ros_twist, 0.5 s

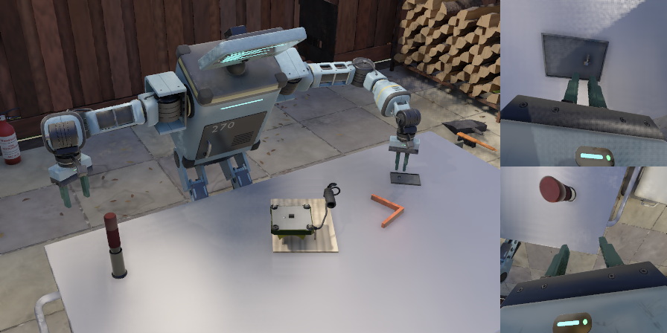R 381 -652 265, 0 1 -100, 42 -91 -1, 56. L 427 568 38, 7 -6 -100, -70 -72 0, 18. Base. Camera 1787 -835 1170, -75 40 -52, 48 88 0

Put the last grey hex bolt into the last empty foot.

right_twist: {linear: {x: 0.000, y: 0.000, z: 0.000}, angular: {x: 0.00, y: 0.00, z: 0.00}}
right_gripper: {position: 0.056}
left_twist: {linear: {x: 0.028, y: -0.025, z: -0.023}, angular: {x: 0.00, y: 0.02, z: 0.00}}
left_gripper: {position: 0.018}
cmd_vel: {linear: {x: 0.000, y: 0.000}, angular: {z: 0.000}}
